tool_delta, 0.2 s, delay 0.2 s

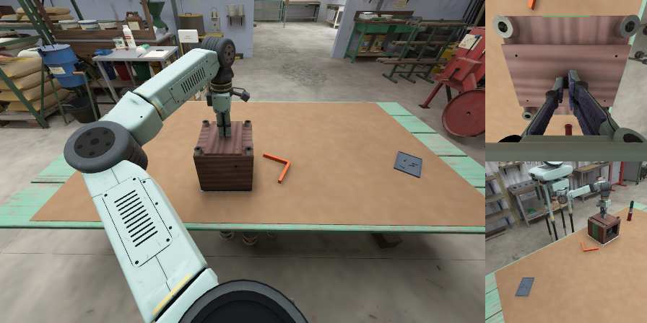R -62 363 550, 0 100 0, -1 0 -100, 7. Base. Head 0 43. Camera 582, 0 68 73, 100 0 0

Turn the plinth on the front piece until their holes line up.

R500500501500500500510 B500500500
